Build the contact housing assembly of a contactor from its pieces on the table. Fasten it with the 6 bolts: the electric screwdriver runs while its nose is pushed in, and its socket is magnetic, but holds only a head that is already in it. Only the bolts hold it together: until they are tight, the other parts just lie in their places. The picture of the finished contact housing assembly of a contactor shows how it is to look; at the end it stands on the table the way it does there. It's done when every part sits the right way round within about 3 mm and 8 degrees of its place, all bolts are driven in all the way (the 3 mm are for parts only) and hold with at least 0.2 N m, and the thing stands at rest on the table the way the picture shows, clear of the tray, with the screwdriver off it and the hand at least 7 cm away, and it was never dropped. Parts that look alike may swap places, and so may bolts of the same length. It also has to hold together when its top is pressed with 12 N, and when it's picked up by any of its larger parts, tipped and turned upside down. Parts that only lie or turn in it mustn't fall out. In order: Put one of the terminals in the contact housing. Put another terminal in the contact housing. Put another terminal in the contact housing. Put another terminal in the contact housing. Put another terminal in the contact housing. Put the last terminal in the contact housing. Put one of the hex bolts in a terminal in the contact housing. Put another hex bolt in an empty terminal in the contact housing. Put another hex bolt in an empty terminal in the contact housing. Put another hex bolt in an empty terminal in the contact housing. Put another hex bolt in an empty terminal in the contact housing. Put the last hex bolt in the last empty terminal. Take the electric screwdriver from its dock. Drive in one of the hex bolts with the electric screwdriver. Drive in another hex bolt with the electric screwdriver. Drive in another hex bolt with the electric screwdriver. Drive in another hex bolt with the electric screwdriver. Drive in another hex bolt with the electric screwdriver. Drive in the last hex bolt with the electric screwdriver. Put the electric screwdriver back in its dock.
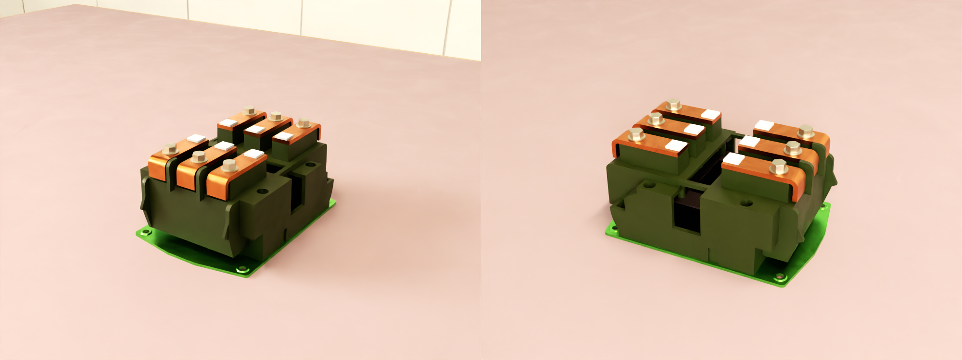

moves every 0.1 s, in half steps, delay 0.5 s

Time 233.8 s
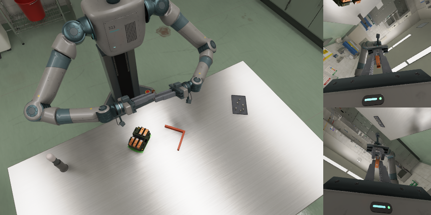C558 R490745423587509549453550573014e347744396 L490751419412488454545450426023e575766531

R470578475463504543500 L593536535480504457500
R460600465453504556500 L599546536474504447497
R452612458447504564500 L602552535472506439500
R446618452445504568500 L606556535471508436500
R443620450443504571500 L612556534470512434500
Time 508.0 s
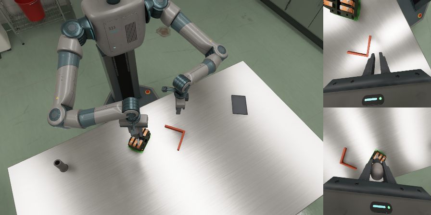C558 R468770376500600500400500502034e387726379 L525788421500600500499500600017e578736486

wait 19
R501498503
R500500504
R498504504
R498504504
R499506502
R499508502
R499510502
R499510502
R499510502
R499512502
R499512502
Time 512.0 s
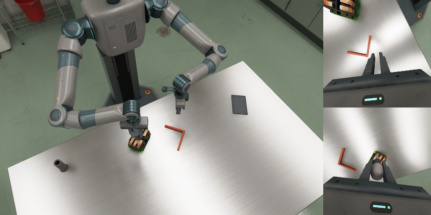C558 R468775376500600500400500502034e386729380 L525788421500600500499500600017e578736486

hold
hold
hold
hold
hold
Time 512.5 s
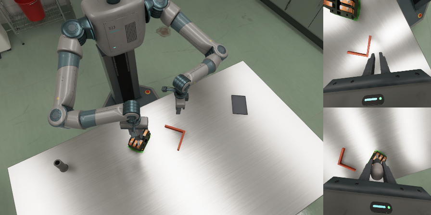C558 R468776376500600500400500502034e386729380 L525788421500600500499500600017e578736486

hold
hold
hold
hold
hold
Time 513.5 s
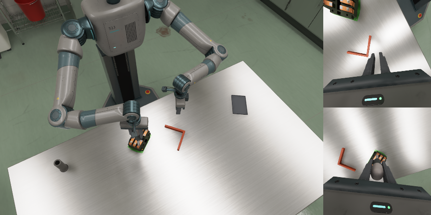C558 R468776376500600500400500502034e386729380 L525788421500600500499500600017e578736486

hold
hold
hold
hold
hold
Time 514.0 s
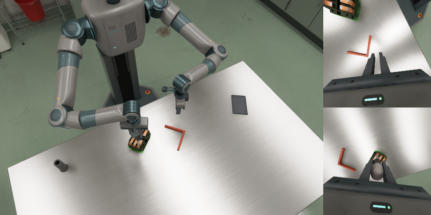C558 R468776376500600500400500502034e386729380 L525788421500600500499500600017e578736486

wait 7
R498506504
R498508504
hold
R499508502
hold
hold
R499508502
hold
hold
R498508504
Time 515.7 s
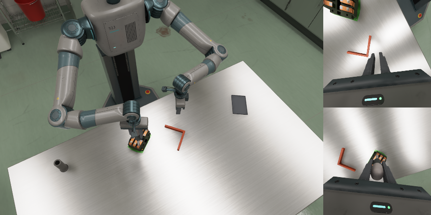C558 R468776376500600500400500502034e386729380 L525788421500600500499500600017e578736486

hold
hold
R499508502
hold
R499510502
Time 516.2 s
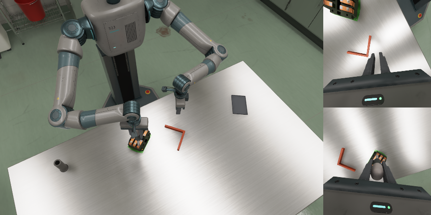C558 R468777376500600500400500502034e386729380 L525788421500600500499500600017e578736486

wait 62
R498502504
R498490504
R499476502
R499468502
R503460511
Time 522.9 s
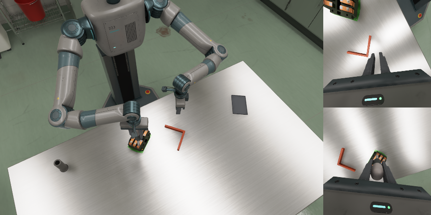C558 R468777376500600500400500502034e386730380 L525788421500600500499500600017e578736486

R509460525
R515470543
R522484555
R526494565
R527498567
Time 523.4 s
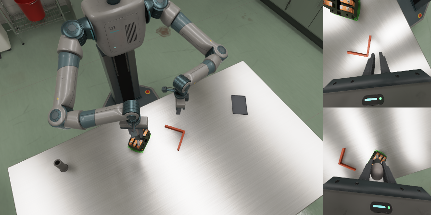C558 R468772376500600500400500502034e386727380 L525788421500600500499500600017e578736486

R528498570500500500500
R526496569
R525498559
R516502541
R508504523
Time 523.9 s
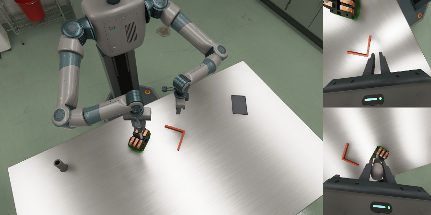C558 R473769387500600499400500502034e393728380 L525788421500600500499500600017e578736486

R501504510
hold
hold
hold
hold
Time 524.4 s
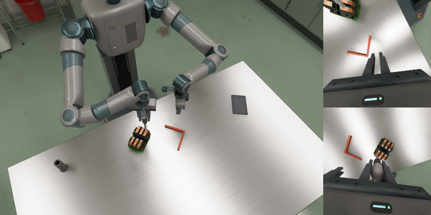C558 R478770398500600499400500502034e400730381 L525788421500600500499500600017e578736486

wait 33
R498498504
R498500504
R499504502
R499504502
R499506502
R499508502
R499510502
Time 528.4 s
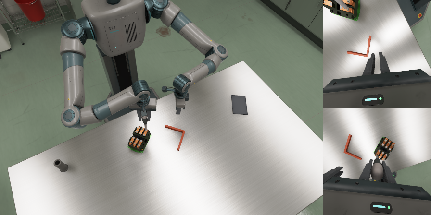C558 R478771399500600499400500502034e400730381 L525788421500600500499500600017e578736486

R499512502
R497512501
R497512501
R499510502
R499510502
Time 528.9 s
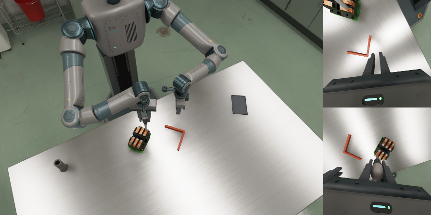C558 R478773399500600500400500502034e399732382 L525788421500600500499500600017e578736486

hold
hold
R499506502
R499508502
hold
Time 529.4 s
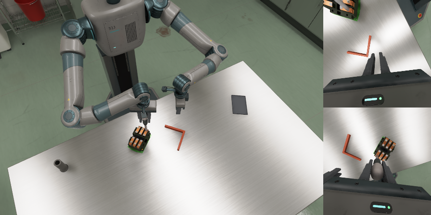C558 R478775399500600499400500502034e399733382 L525788421500600499499501600017e578736486

hold
hold
hold
hold
hold
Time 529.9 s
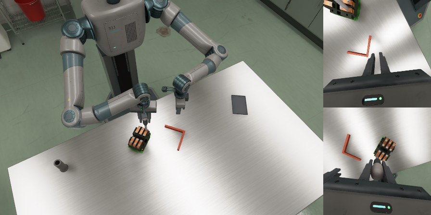C558 R478775399500600499400500502034e399733382 L525788421500600500499500600017e578736486

hold
hold
hold
hold
hold
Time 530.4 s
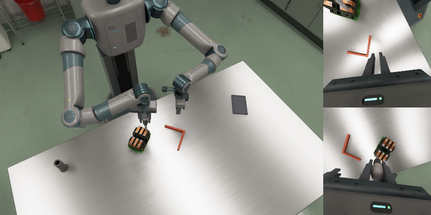C558 R478776399500600499400500502034e399733382 L525788421500600500499500600017e578736486

hold
hold
hold
hold
hold
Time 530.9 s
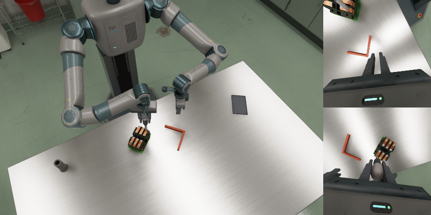C558 R478776399500600499400500502034e399733382 L525788421500600500499500600017e578736486

hold
hold
hold
hold
hold
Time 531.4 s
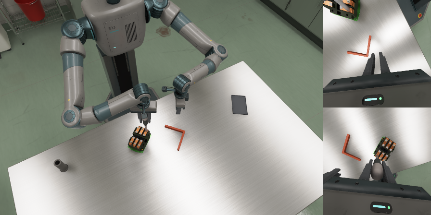C558 R478776399500600499400500502034e399733382 L525788421500600500499500600017e578736486

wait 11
R499504502
R499506502
hold
R499506502
R499506502
hold
R499508502
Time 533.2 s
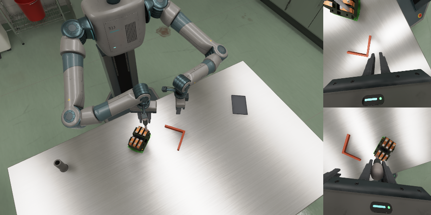C558 R478776399500600499400500502034e399733382 L525788421500600500499500600017e578736486

hold
hold
hold
R498506504
R499508502
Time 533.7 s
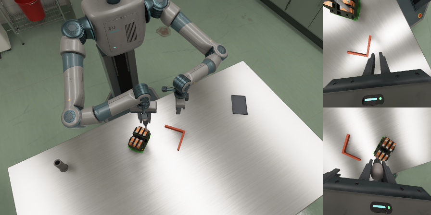C558 R478776399500600500400500502034e399734382 L525788421500600500499500600017e578736486

hold
hold
hold
hold
hold
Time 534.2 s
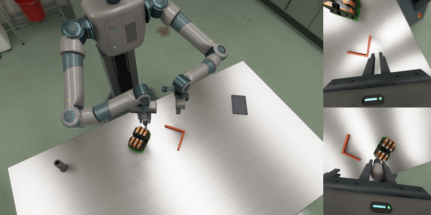C558 R478777399500600499400500502034e399734382 L525788421500600500499500600017e578736486

hold
hold
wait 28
R498502504
R498488504
R499474502
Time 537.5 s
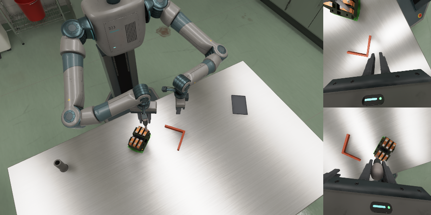C558 R478777398500600500400500502034e399734382 L525788421500600500499500600017e578736486

R499466502
R490460506
R473464512
R464476517501500498500
R466490513
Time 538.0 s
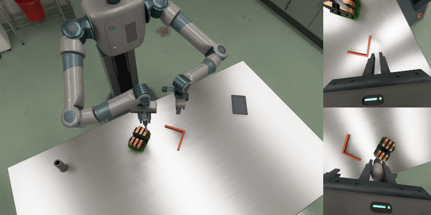C558 R478776399500600499400500502034e399733382 L525788421500600500499500600017e578736486

R476500510
R488504505
R495502504
hold
hold
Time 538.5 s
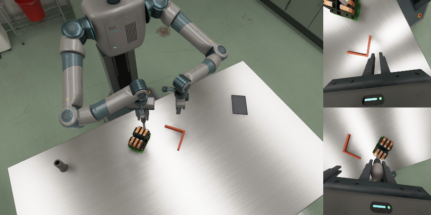C558 R474770400501600500400501502034e395731381 L525788421500600500499500600017e578736486

hold
hold
hold
hold
hold
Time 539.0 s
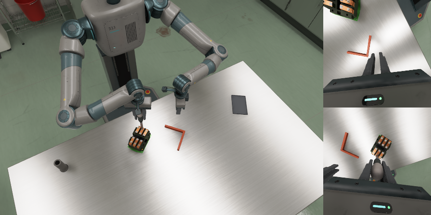C558 R472770401501600500400501502034e394731381 L525788421500600500499500600017e578736486

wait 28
R499498502
R499500502
R499504502
R499506502
R499508502
R499508502
R499510502
R499510502
R501510503
R501512503
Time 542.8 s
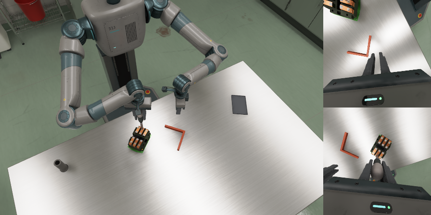C558 R472772401501600500400501502034e394732381 L525788421500600500499500600017e578736486

hold
R499506502
hold
R497506501
R499506502
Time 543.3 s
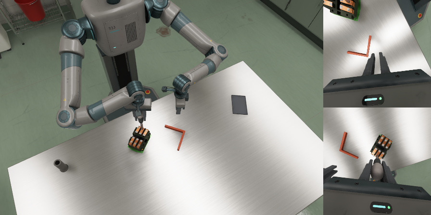C558 R472774401500600500400500502034e394733382 L525788421500600499499501600017e578736486

R499504502
R499506502
R499506502
hold
hold
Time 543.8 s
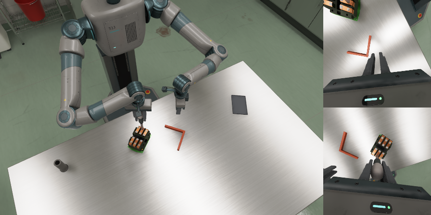C558 R472775401501600500400500502034e393734382 L525788421500600500499500600017e578736486

hold
hold
hold
hold
hold
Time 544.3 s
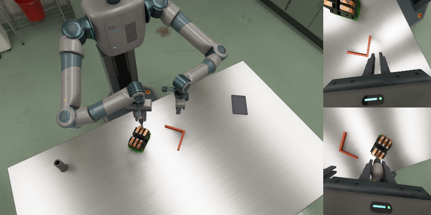C558 R472775401500600500400500502034e394734382 L525788421500600500499500600017e578736486

hold
hold
hold
hold
hold
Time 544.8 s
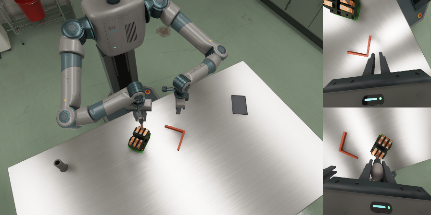C558 R472775401500600500400500502034e394734382 L525788421500600500499500600017e578736486

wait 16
R499504502
R499506502
hold
R499506502
R499506502
R499508502
hold
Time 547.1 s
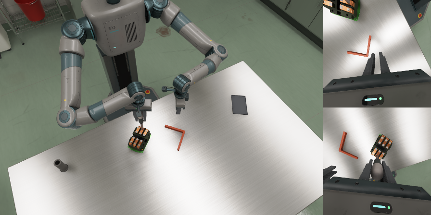C558 R472775401500600500400500502034e393734382 L525788421500600500499500600017e578736486

hold
hold
R499506502
hold
R499508502
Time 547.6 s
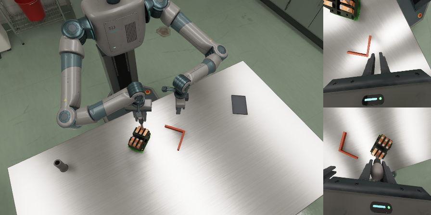C558 R472776401500600500400500502034e393734382 L525788421500600500499500600017e578736486

hold
hold
hold
R499506502
hold
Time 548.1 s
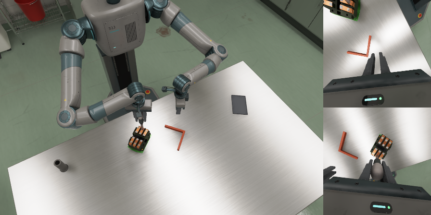C558 R472776401500600500400500502034e393734382 L525788421500600500499500600017e578736486

R499506502
R499506502
R499508502
hold
hold
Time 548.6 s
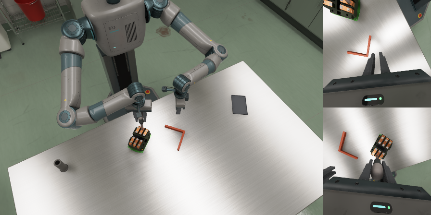C558 R472776401500600500400500502034e393734382 L525788421500600500499500600017e578736486

hold
hold
hold
hold
hold
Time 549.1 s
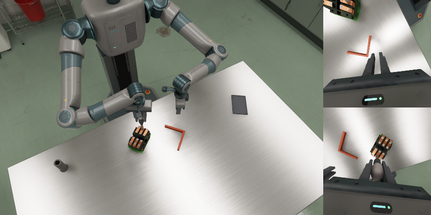C558 R472777401500600500400500502034e393735382 L525788421500600500499500600017e578736486

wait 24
R499502502
R499488502
R499476502
R499466502
R494458506
